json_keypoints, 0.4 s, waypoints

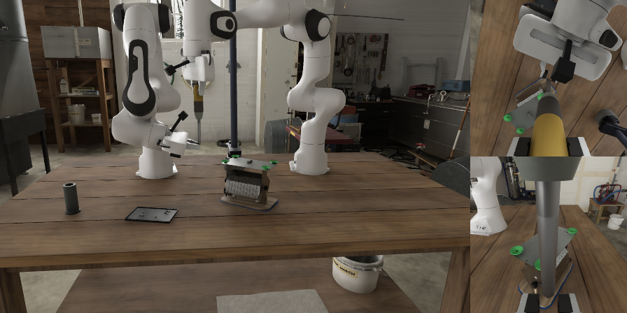R 397 -168 212, 0 97 -24, 100 0 0, 16. L 398 -158 398, 0 0 -100, -93 -38 0, 32. Camera 1491 -138 473, -96 9 -27, 9 100 1
{"right": {"points": [397.0, -284.6, 240.7, 379.1, -167.9, 212.3, 415.4, -168.1, 212.1]}, "left": {"points": [397.7, -157.5, 518.1, 373.5, -167.3, 398.2, 421.5, -147.7, 398.1]}}

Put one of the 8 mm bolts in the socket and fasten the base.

{"right": {"points": [397.0, -284.6, 241.5, 384.5, -168.0, 213.1, 410.0, -168.0, 213.0]}, "left": {"points": [397.5, -154.6, 526.9, 387.6, -158.5, 406.9, 406.9, -150.8, 406.9]}}
